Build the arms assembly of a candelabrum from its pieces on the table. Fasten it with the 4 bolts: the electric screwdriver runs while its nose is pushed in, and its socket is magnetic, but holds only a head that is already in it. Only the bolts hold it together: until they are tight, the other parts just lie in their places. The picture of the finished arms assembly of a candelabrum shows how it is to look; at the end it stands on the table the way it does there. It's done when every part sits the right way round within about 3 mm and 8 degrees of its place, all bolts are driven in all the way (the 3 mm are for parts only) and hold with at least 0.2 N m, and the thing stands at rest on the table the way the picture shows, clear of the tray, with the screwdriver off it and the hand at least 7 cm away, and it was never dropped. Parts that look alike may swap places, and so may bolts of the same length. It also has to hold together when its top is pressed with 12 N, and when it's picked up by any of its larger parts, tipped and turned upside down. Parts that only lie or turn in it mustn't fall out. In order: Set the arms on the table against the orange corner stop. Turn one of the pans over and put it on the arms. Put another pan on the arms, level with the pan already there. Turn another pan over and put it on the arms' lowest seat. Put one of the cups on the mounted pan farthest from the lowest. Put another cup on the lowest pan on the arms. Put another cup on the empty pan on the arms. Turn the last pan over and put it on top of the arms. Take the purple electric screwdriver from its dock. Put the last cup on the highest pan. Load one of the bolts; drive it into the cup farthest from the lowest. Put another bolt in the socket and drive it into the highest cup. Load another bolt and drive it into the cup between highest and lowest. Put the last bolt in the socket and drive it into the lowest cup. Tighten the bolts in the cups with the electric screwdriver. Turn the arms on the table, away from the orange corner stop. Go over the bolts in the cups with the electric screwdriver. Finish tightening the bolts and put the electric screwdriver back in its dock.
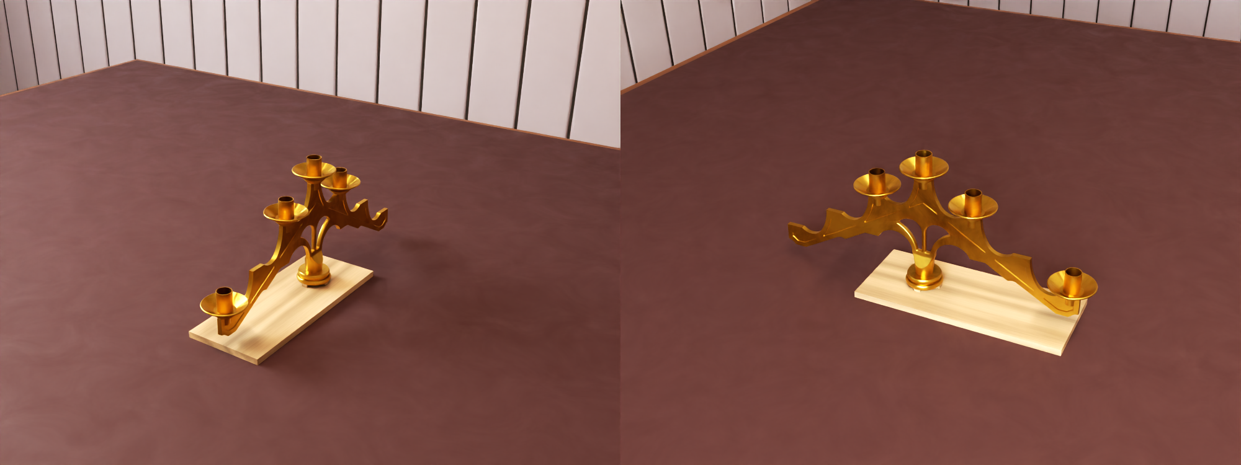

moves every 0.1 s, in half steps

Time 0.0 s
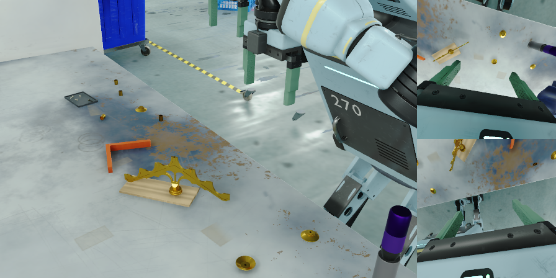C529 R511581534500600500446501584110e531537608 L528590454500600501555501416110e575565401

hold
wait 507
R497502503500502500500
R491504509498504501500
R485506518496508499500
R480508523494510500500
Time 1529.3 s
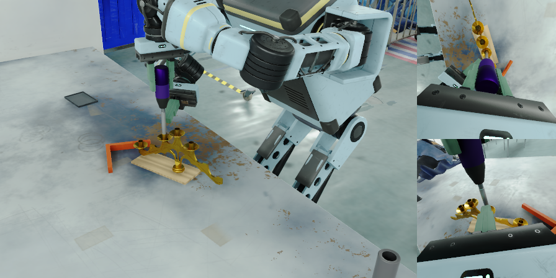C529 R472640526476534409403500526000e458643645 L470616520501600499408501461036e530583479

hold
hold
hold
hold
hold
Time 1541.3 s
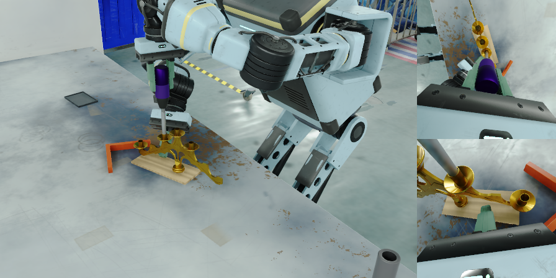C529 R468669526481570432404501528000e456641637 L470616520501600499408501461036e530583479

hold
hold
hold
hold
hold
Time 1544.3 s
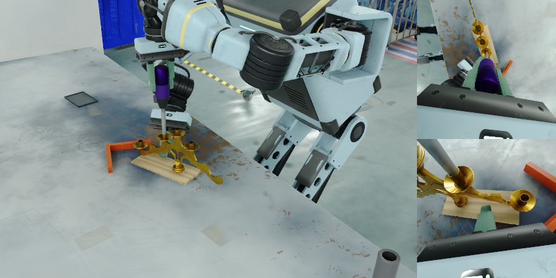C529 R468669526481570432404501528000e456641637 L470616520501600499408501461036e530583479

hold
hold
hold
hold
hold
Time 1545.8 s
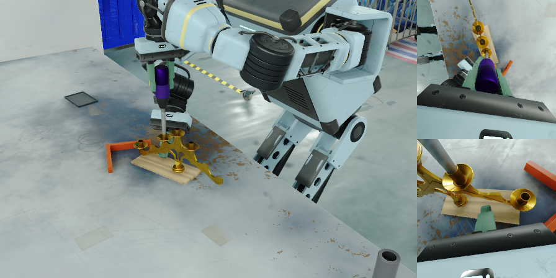C529 R468670526481570432404501528000e456641638 L470616520501600499408501461036e530583479

R500508500
R501510502
R500510500
R498512501
R499514503
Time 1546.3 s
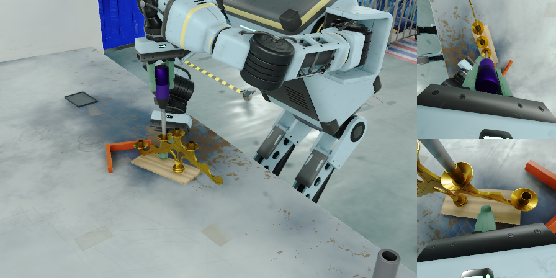C529 R468670526481570431404501528000e457642638 L470616520501600499408500461036e530583479

hold
hold
hold
hold
hold
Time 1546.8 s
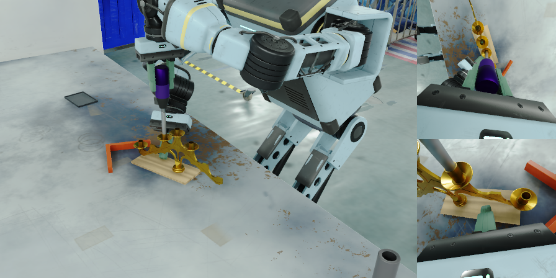C529 R468670526481569431404501528000e457642638 L470616520501600499408500461036e530583479

hold
hold
L497498499e502492499
L500490500e504482499
Re502496499 L500482500e504476501
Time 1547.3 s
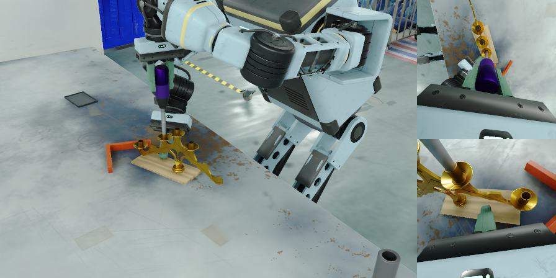C529 R468670526481569430404501528000e456643638 L470615520501600499408501461036e530581479

L501468502e503464503
L497460503e504452507
Re499504498 L496468506e503460509
L496474506e503468508
Re499510496 L499488503
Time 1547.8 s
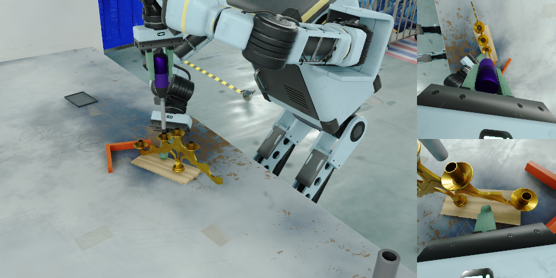C529 R468670526481569431404501528000e457641638 L469608521502600499408501461036e531572481

Le503488501
Re499506498
Le504494499
hold
hold
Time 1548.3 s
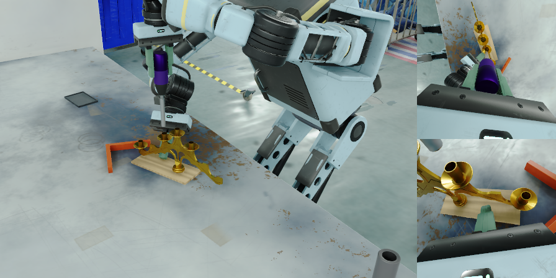C529 R468670526481569431404501528000e457641638 L469606521501600499408501461036e531570481

hold
hold
hold
hold
hold
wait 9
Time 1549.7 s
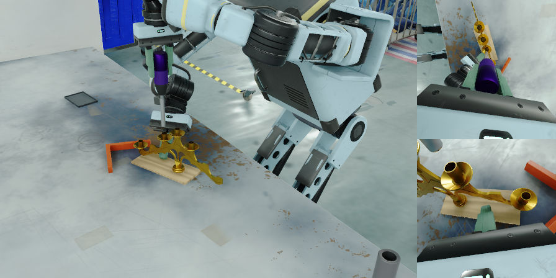C529 R468670526481569431404501528000e457641638 L469607521501600499408501461036e531571481

hold
hold
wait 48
R499510503
R498506501
R496502501
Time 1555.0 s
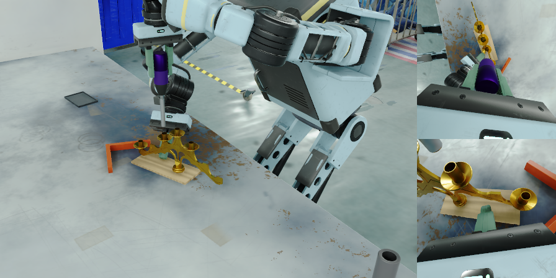C529 R468670526481570431404501528000e457641638 L469607521501600499408501461036e531571481

R496498501
R498496501
R499494498
hold
hold
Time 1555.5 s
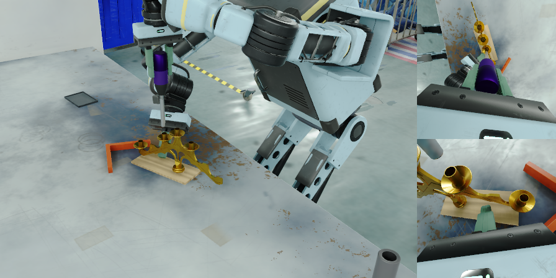C529 R467670526481571432404501528000e456640638 L469607521501600499408501461036e531571481

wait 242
L498500501
L491504505e498490507
L479512513e491484518
L461526528
L446538539
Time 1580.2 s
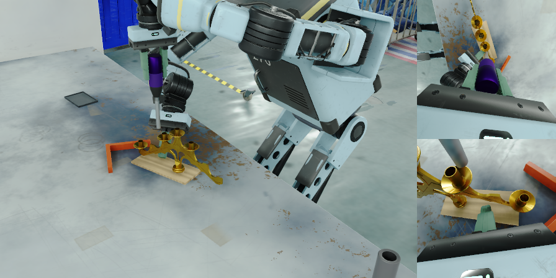C529 R467670526481570432404501528000e456640638 L464610524501600499408501461036e528570485

L441544543e457518554
Re499502498 L442542542
L458528531501500502500e471512546
R505504503 L475520519
L488496508
